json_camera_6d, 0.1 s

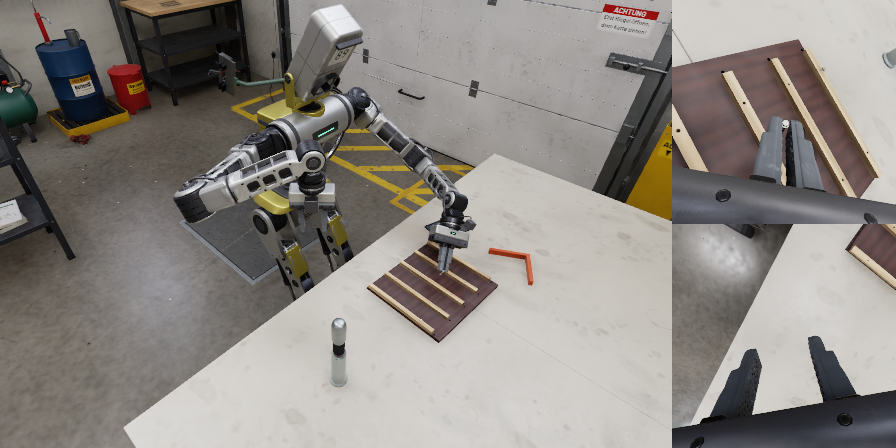R -58 6 1104, 0 77 63, 100 1 -1, 44. L 325 133 1291, -22 96 -16, -95 -25 -19, 6. Base. Camera 1011, 0 -77 -63
{"right": {"position": [-0.058, 0.006, 1.104], "rotation": [0.012, -0.634, 0.773, 1.000, 0.010, -0.007], "gripper": 0.044}, "left": {"position": [0.325, 0.133, 1.291], "rotation": [0.224, -0.106, -0.969, -0.950, -0.247, -0.192], "gripper": 0.006}, "base": [0.000, 0.000, 0.000]}

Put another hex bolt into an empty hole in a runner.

{"right": {"position": [-0.058, 0.006, 1.104], "rotation": [0.012, -0.635, 0.773, 1.000, 0.010, -0.007], "gripper": 0.044}, "left": {"position": [0.319, 0.155, 1.271], "rotation": [-0.136, -0.243, -0.961, -0.963, -0.196, 0.186], "gripper": 0.000}, "base": [0.000, 0.000, 0.000]}
